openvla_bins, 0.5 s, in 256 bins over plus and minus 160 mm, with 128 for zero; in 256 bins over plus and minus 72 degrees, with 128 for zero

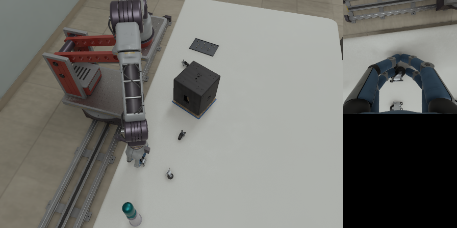R -143 183 1046, -10 51 85, 35 -78 51, 0, tips 18 -4 147, 18 8 147, -18 19 147, -18 -18 146. Base. Camera 1001, 0 -54 -84

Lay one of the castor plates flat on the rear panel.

131 122 116 136 83 127 0 128 128 128 128 128 128 128 128 128 128 128 128 128 128 128
